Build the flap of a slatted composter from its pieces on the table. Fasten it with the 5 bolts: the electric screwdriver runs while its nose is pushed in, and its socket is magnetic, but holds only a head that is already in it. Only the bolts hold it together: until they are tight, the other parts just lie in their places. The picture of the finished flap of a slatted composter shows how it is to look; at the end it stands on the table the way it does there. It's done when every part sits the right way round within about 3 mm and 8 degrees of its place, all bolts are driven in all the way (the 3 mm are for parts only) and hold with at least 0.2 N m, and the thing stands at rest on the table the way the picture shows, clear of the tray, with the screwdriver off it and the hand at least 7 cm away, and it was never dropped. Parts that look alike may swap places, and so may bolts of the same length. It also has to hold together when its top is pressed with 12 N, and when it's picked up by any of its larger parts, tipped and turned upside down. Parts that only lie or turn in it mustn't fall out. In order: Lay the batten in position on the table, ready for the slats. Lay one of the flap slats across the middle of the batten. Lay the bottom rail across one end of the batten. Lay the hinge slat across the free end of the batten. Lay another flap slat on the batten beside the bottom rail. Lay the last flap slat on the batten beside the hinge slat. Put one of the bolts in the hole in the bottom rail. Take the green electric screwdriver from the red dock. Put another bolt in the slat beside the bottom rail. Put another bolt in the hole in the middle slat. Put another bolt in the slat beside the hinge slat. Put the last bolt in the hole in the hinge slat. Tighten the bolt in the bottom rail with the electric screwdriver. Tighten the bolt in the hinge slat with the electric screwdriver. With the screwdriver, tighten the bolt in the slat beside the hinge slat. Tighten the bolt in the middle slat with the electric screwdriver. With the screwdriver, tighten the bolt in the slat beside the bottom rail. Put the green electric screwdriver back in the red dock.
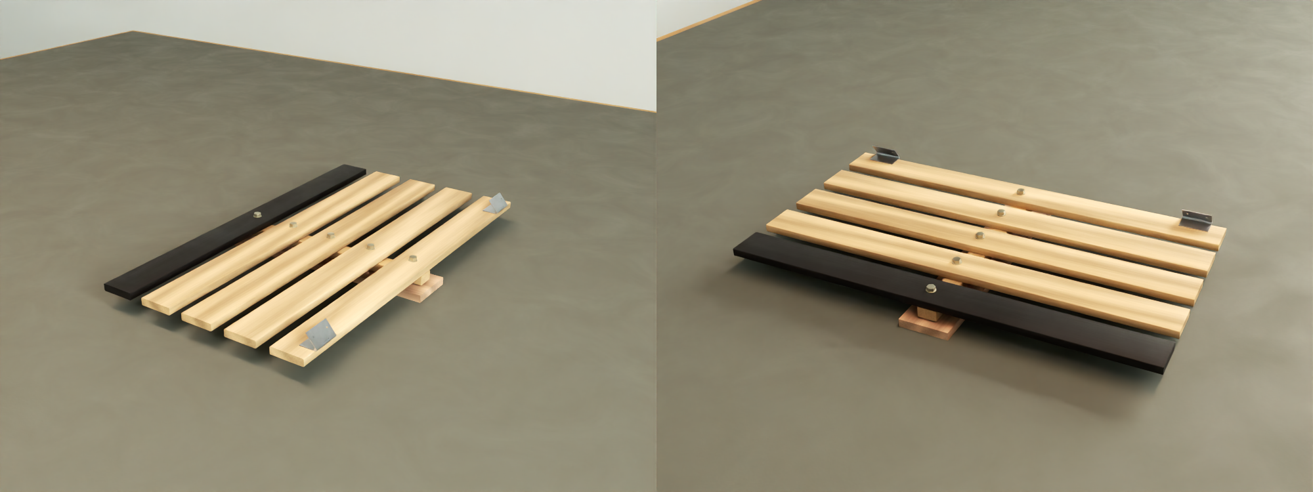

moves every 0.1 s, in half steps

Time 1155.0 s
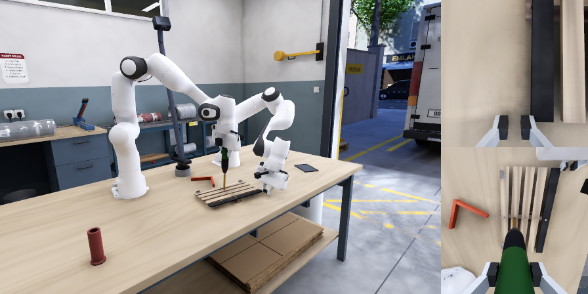C514 R505589564494599509555510417037e402481574 L554638557467592479446500584016e587532665

R534510446529502518500
R534514441529502518500
R533516443527500517500
R531516451524500515500
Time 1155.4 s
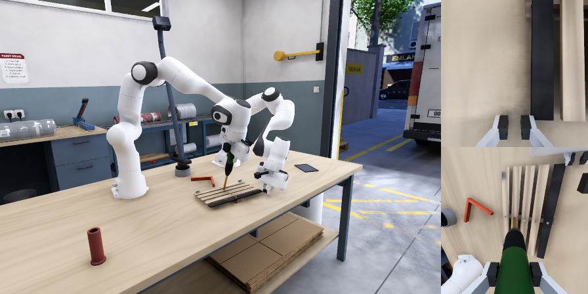C514 R511592552480593531551537422037e418488569 L554638557467592479446500584016e587532665

R526514462522500514500
R516506477514502508500
R508496491
R502484501498500496500
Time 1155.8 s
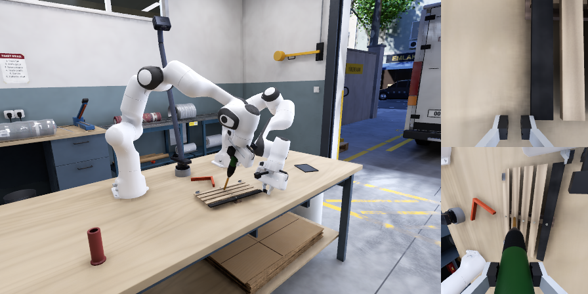C514 R514593548475589538548545425037e426494565 L554638557467592479446500584016e587532665

R497476508488500493500
R489468521475500484500
R483466534461500476500
R479468541454500472500
